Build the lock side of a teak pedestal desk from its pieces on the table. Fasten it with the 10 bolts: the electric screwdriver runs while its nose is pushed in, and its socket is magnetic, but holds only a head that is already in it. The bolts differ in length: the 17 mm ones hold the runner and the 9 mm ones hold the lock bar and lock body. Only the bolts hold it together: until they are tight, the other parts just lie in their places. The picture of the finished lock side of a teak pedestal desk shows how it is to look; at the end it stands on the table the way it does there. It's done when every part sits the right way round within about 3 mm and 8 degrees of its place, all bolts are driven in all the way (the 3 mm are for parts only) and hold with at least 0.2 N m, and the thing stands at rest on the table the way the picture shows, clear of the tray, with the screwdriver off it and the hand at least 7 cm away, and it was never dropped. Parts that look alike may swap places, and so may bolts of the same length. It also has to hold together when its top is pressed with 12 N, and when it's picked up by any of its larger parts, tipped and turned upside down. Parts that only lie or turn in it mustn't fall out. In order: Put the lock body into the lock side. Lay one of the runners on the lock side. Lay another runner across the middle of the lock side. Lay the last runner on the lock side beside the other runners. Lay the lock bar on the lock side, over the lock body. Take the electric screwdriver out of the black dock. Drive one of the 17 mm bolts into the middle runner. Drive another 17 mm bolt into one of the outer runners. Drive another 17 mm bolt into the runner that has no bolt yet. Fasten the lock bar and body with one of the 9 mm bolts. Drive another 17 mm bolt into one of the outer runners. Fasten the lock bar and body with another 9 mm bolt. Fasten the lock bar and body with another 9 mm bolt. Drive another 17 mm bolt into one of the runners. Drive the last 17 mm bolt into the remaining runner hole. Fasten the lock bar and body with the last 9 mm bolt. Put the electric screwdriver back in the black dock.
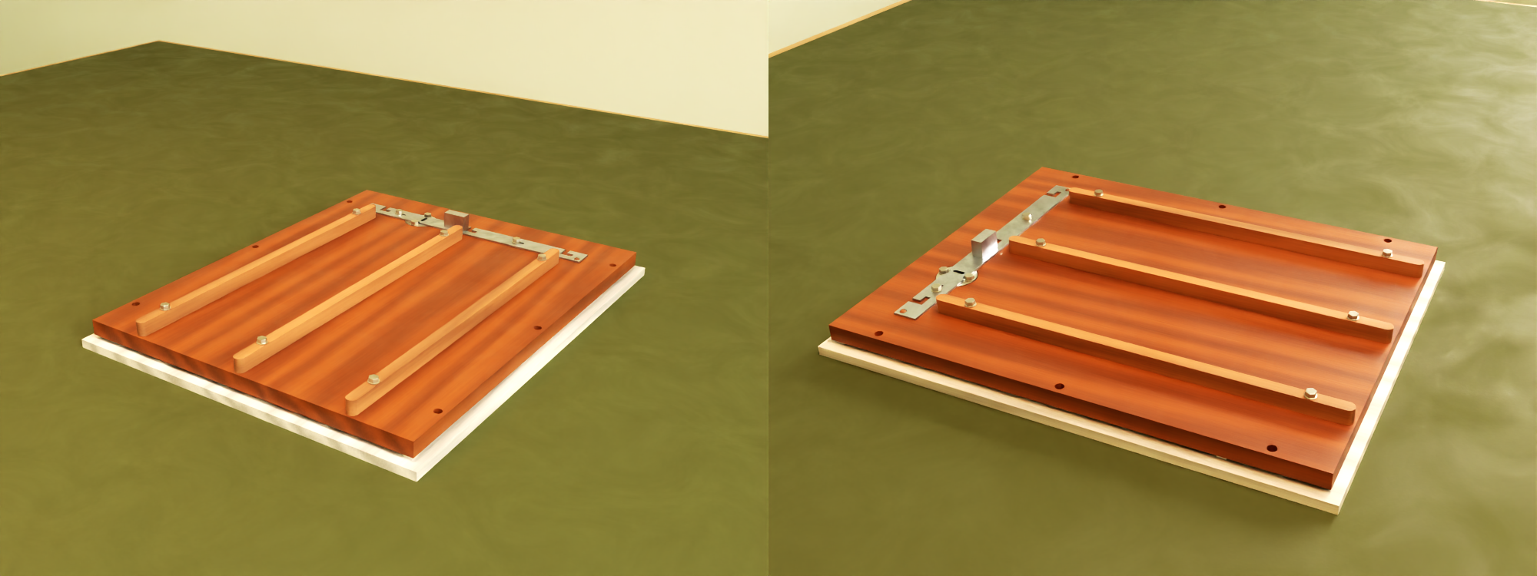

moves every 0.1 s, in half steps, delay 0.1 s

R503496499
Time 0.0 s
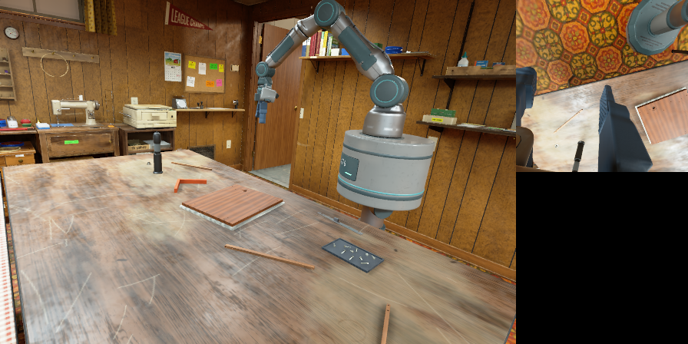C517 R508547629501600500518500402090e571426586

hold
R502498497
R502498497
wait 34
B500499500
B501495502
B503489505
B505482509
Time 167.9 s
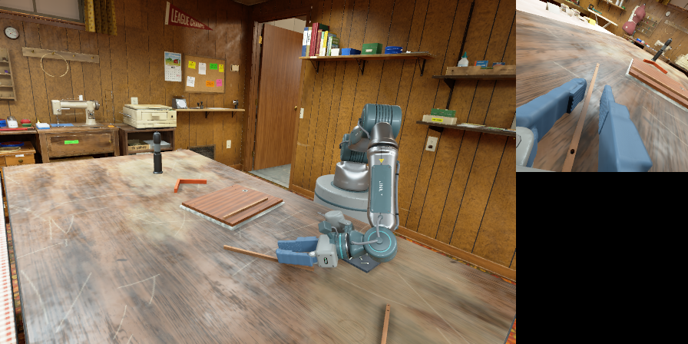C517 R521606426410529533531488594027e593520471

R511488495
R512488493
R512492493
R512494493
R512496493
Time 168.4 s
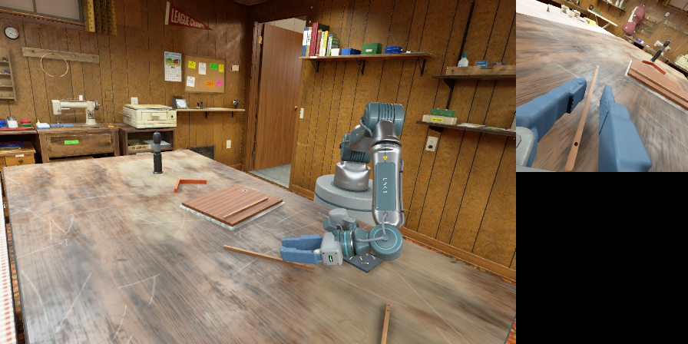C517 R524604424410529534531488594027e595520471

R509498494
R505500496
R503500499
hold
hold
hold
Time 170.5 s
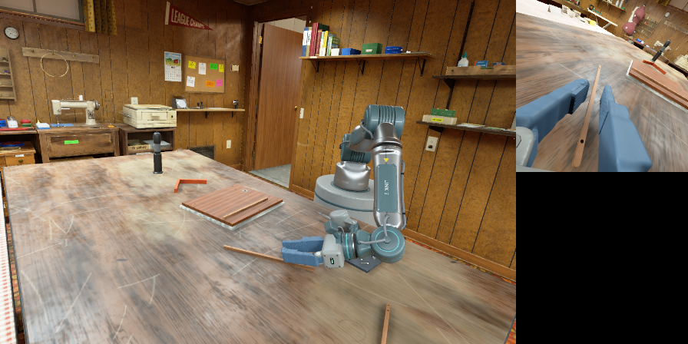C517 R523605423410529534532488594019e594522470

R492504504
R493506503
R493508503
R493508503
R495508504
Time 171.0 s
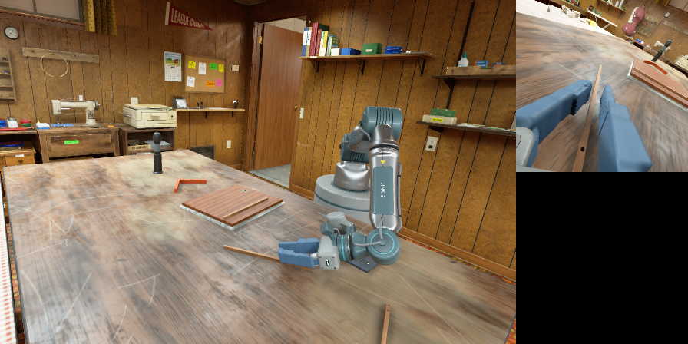C517 R521607423410528534532489594019e593523470

R498508503
R499508504
R501508503
R501506503
R499504502
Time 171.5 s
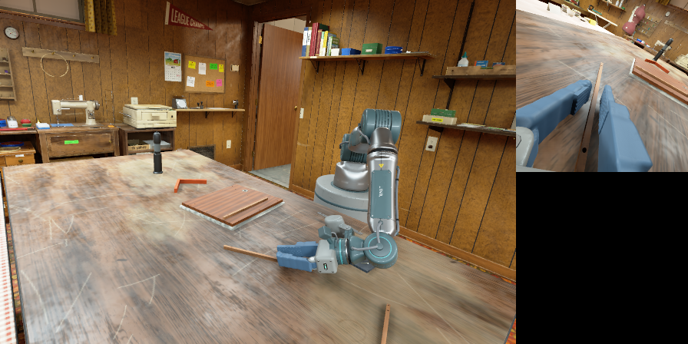C517 R521610424410528534532489594019e593525469

R499502502
R499502502
R501502503
R501502503
R499502502
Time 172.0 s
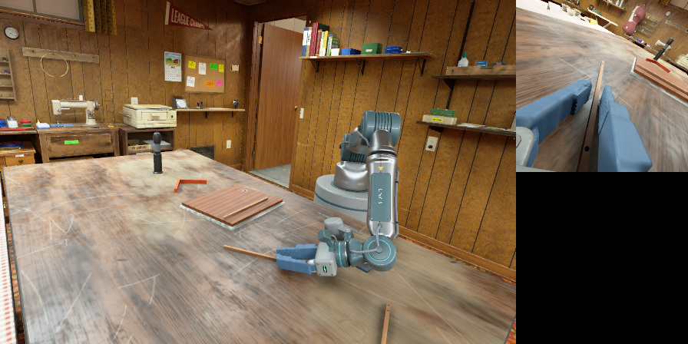C517 R520611423410528534532489594019e593526469

R501496503
R501496503
hold
hold
hold
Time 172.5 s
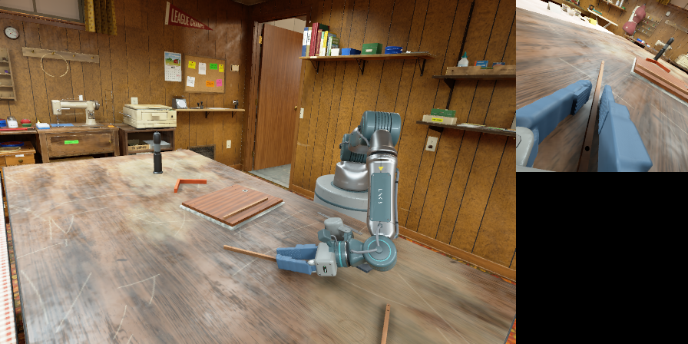C517 R520611423410528534532489594019e593526469

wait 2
R499498502500500500496
R500498500
R500500500500500500490
R500500500
R499500502500500500497
R499500502
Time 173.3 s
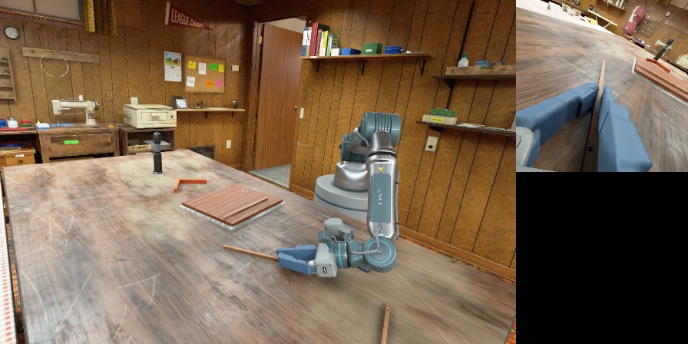C517 R520611423410528534532489594007e593527469

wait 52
R501498503
R501490503
R501480503
R501474503
R501478503
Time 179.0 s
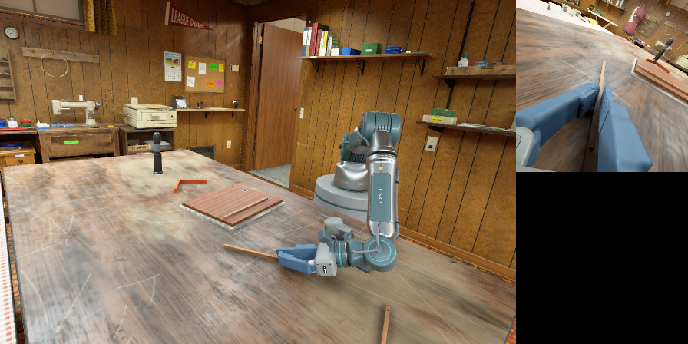C517 R520609423410528534532488594006e593525469

R501486503
hold
hold
hold
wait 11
R498486503
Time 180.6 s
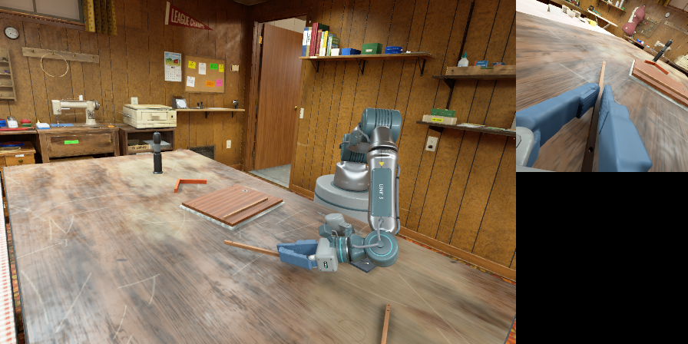C517 R520607423410528534532489594006e593524470

R498468503
R498448503
R501432503
R502428504492506497500
R502434504480512494500
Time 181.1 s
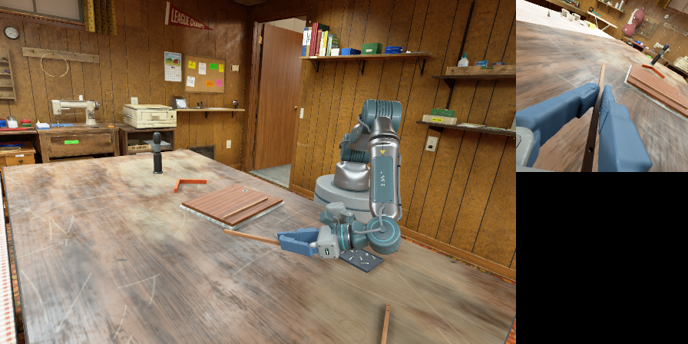C517 R520593423411531535534492594006e593515473

R499444504473518489500
R501450506470522487500
R501454506468524486500
R502456508468522486500
R499458512471522486500
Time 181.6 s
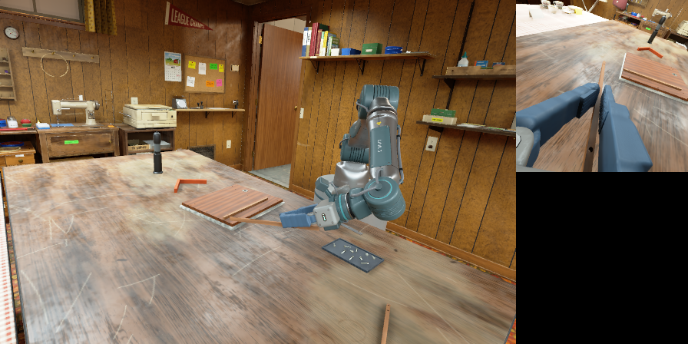C517 R520583424422548539549509587006e591505480

R500460514471524486500
R498464518471524486500
R496466521472524484500
R495470526473524482500
R495474526475526483500
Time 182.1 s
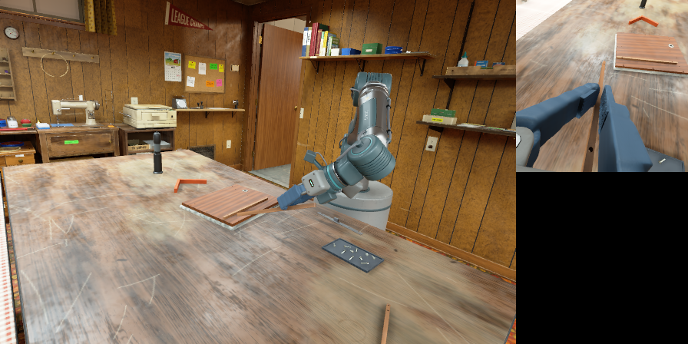C517 R520575428438568540568521570006e588497487

R495476526475528483500
R494480527476528482500
R492480530476526482500
R494482534478528483500
R494486534479528481500
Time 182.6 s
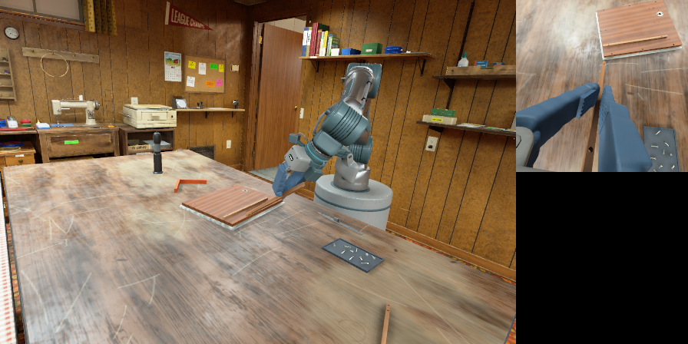C517 R518570436461585536587521544006e582490495

R494492534479528481500
R491496535479530481500
R493496536481530482500
R492496533482530481500
R492494530482530481500
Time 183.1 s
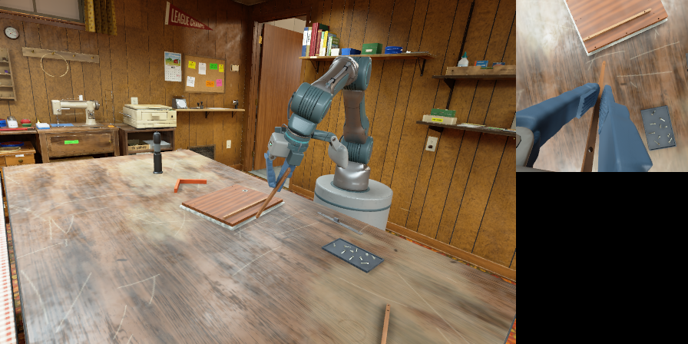C517 R516569443485595528598511516006e576486504

R490496529482530481500
R490498529483530482500
R492500530483530482500
R493498529483532482500
R494498530483532482500
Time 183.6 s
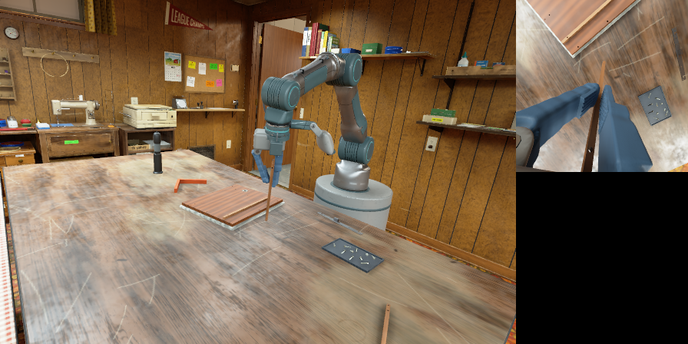C517 R514569450504599515600497491006e570483512

R494500530485532480500
R493500529485530480500
R492500526485530480500
R493500524486532481500
R493498524486532481500
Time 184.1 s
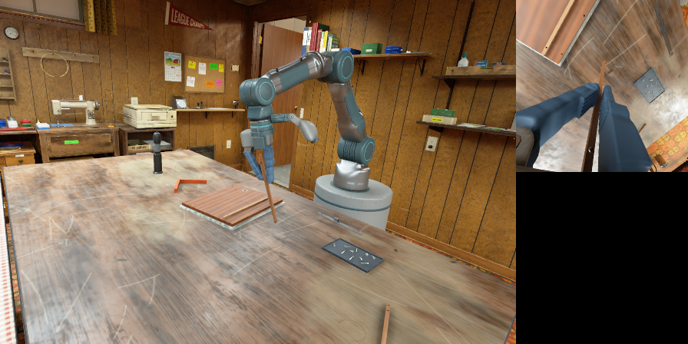C517 R512570456524597498591477465006e565481520

R495498526486532481500
R495500526486532481500
R495500526487532479500
R494500523487530479500
R494500523487530479500
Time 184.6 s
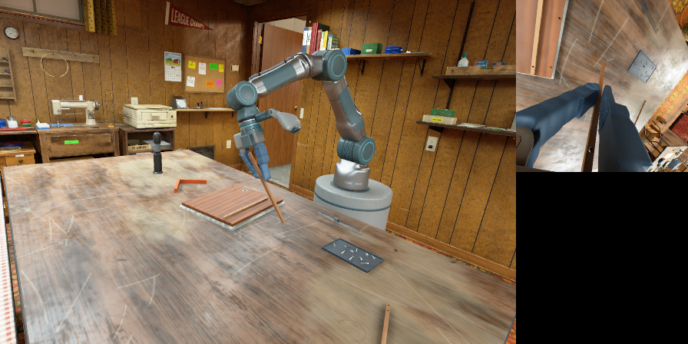C517 R510570463538589476570456445006e560480528

R493500522487532479500
R493500522489532481500
R493500522489532481500
R493500522490532479500
R492500523490532479500
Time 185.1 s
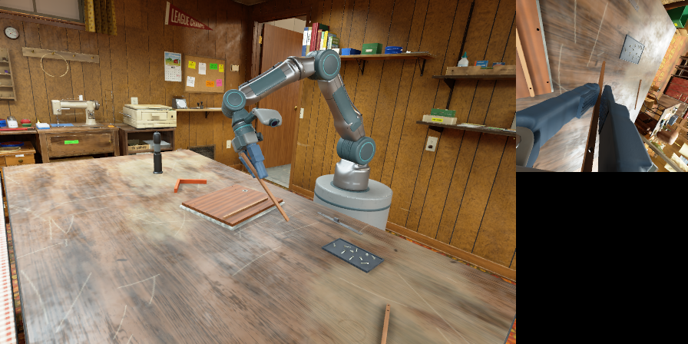C517 R508571468543580458546440434006e557479535

R492502523490532479500
R494500523490532479500
R494502523488530478500
R494502520488530478500
R489504519490532479500
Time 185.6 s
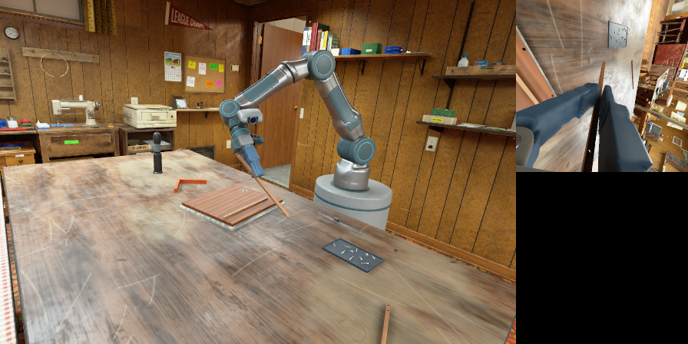C517 R505572474543564437510427433006e554479542

R491502518492532480500
R491502521490532479500
R491504521491530477500
R491506521491530477500
R492506519491530477500
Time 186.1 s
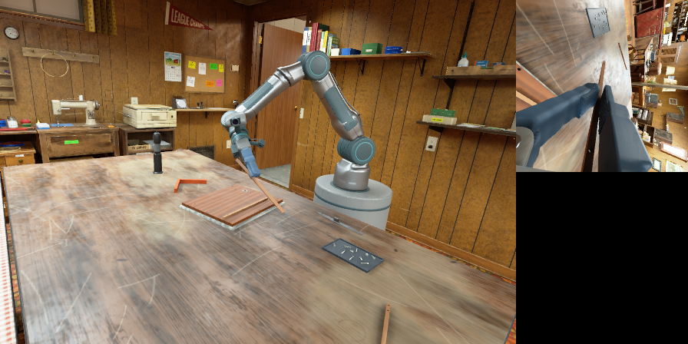C517 R502573478536552422480423439006e551480547

R492506519490532479500
R491506521490532479500
R489506519493532478500
R488508518493530478500
R488508518491530477500
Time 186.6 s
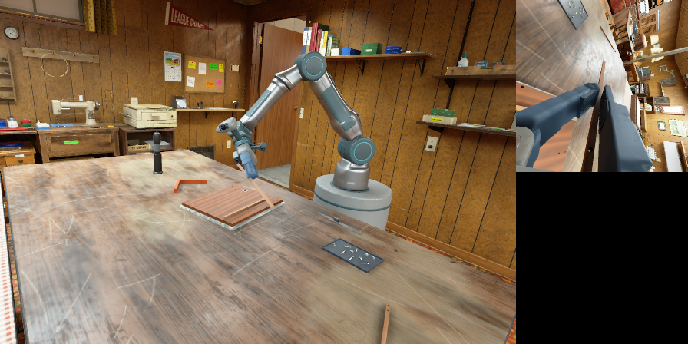C517 R499575483521540411450426455006e550480552

R487508523491532477500
R488508525491532477500
R488508525493532478500
R488512525493530478500
R488512525491532477500
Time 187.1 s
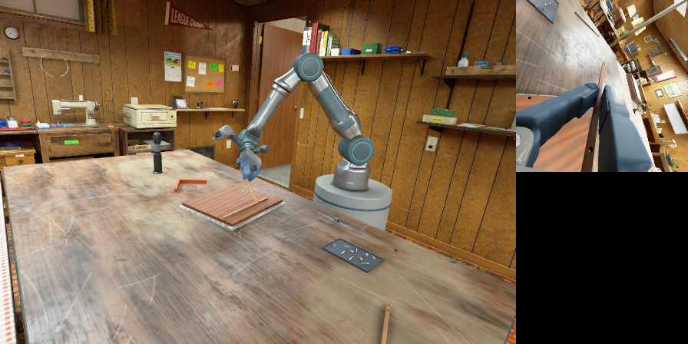C517 R495579490500529404424437481006e548481557

R488514525491532477500
R489514527493532478500
R488514528493532478500
R486514532492532480500
R483514532492532480500
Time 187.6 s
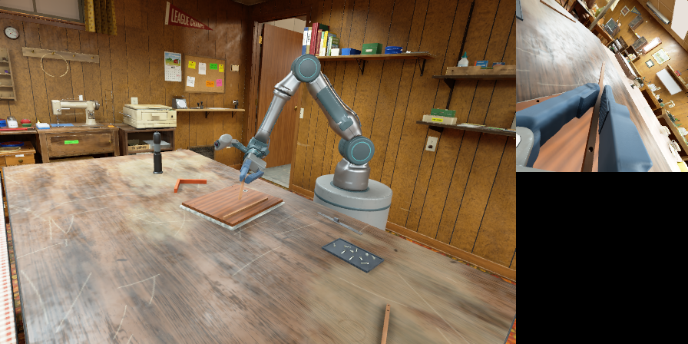C517 R492583497480524405413452507006e547482560

R482516534492532480500
R483518532493532478500
R482520534493532478500
R483522537494532479500
R484526538493532481500
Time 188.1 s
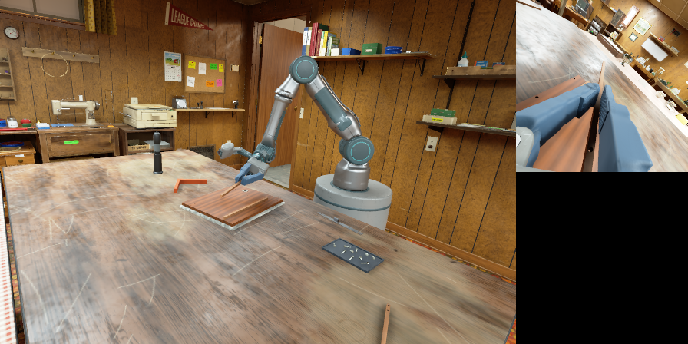C517 R486588506458523412411470535006e545483563

R487528534495530482500
R488528528495526482500
R493526522496522485500
R496528517497520486500
R499522512499514490500
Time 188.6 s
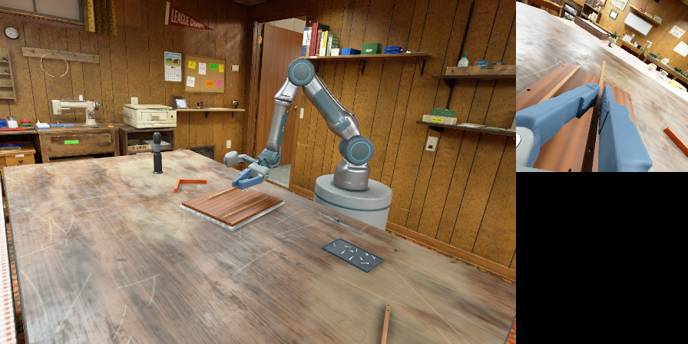C517 R483596513443527422418485555006e542486563

R501510506
R502500501500502500500
hold
R503498499500500500500
hold
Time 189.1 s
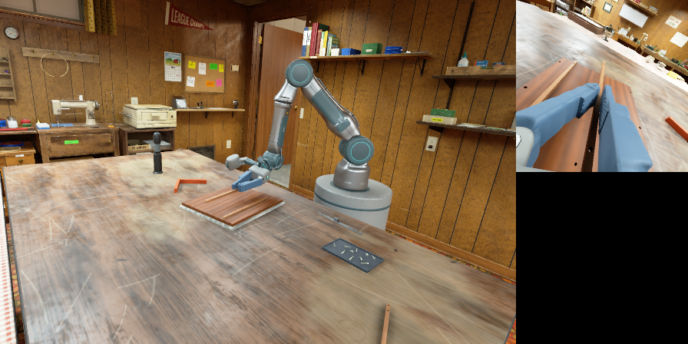C517 R483598514441528424419487558006e541487563

R503502499498502499500
R500512500498504496500
R500522500498504496500
R499522502
R502516501500502500500
R502508501
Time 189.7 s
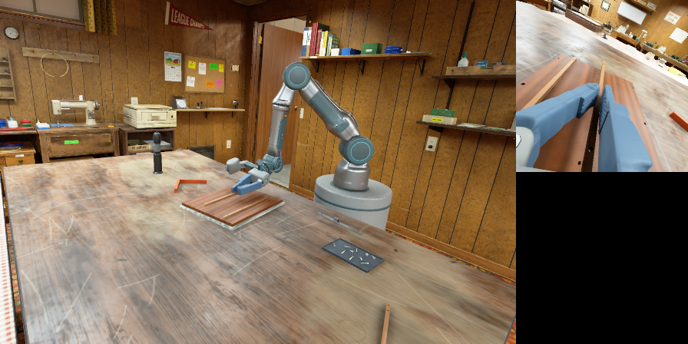C517 R483602514440528425421489560006e538491562

hold
hold
R503496499
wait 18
R504498501
R508502503
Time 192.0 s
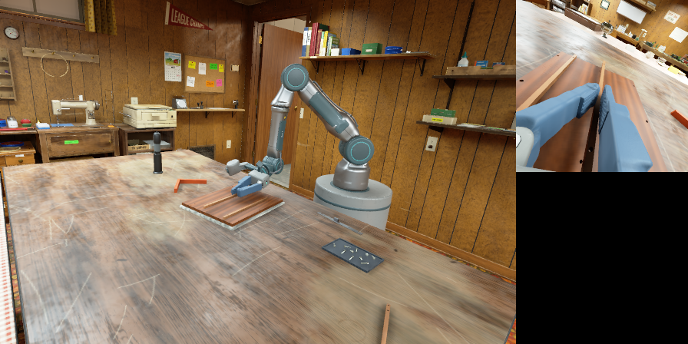C517 R483603514440528426421489560006e537491562

R509504504500498500500
R509506504
R506508502
R506510499
R503506499
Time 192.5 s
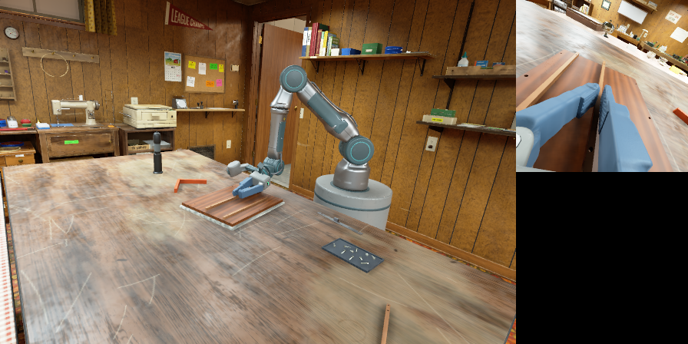C517 R484605514440529425420489559006e536493563

R503502499
R503500499
R503502499
R502502501
R502502501
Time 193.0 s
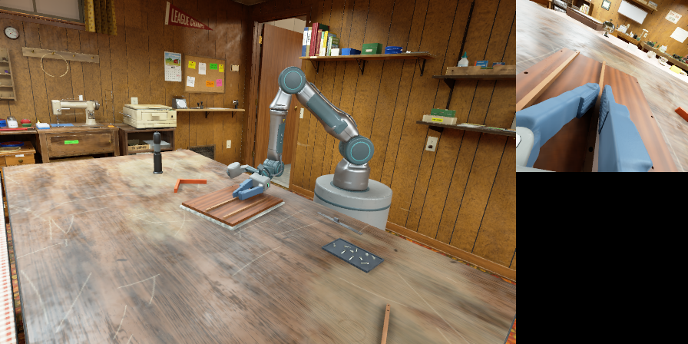C517 R484606514440528425420489559006e535494563

R501496498
hold
hold
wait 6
R503498499
R503500499
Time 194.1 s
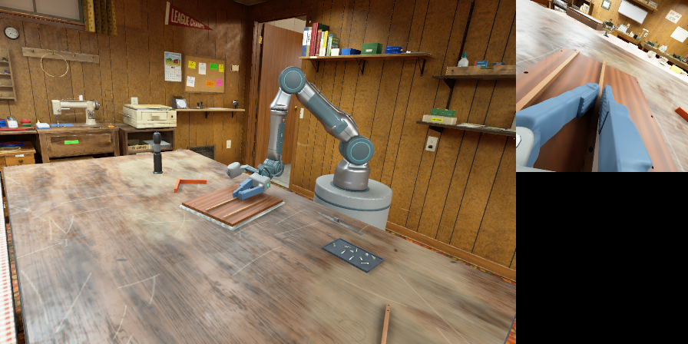C517 R484606514440529425420489559006e535494563

R504500501
hold
R503498502
R501498503
R499498502
hold
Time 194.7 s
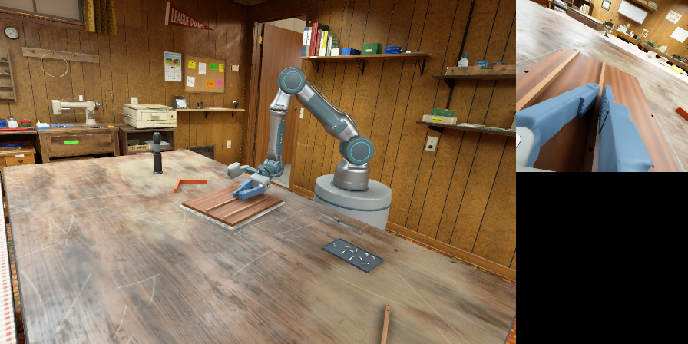C517 R484606514440528425420489559006e535494563

R500498500
R501498498
hold
R504498498
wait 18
R503498499500500500504
hold
R503496499
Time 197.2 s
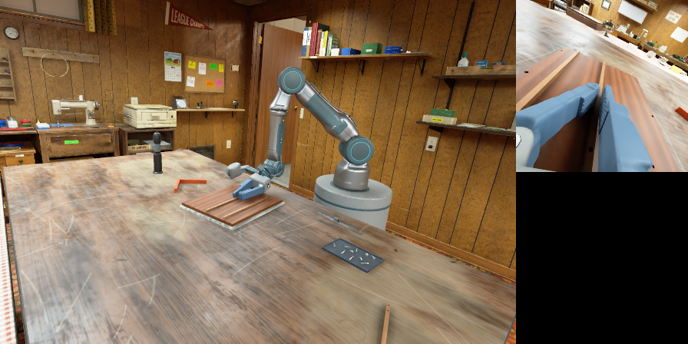C517 R485607514440529425420489559010e535494563

hold
R502496501500500500504
R500496500
R499496502
R499494502
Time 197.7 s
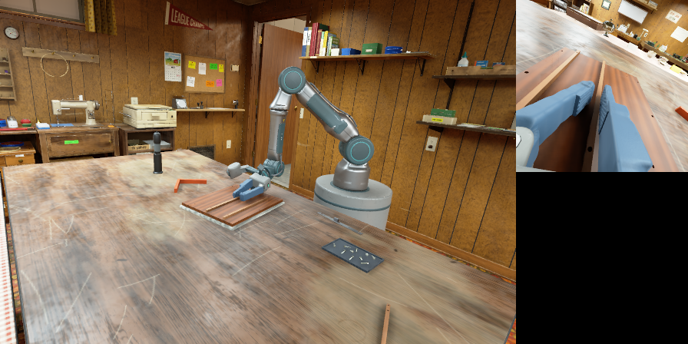C517 R484606514440529425420489559014e535494563

R501492503500500500504
R502486501
R502480501500500500508
R504474508
R509472516502500501511
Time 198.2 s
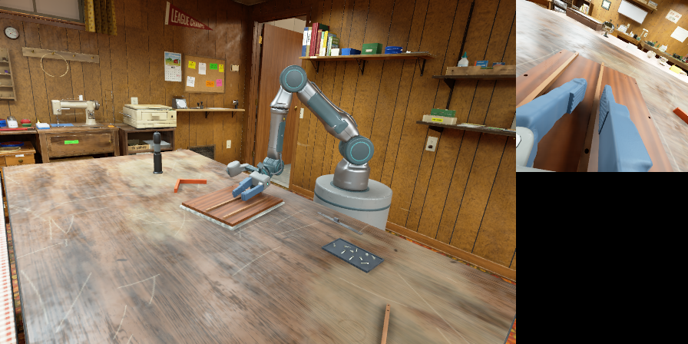C517 R484604515440529425420490559026e538491564

R515474527
R520480535500500500506
R522488539
R521492533
R516496523
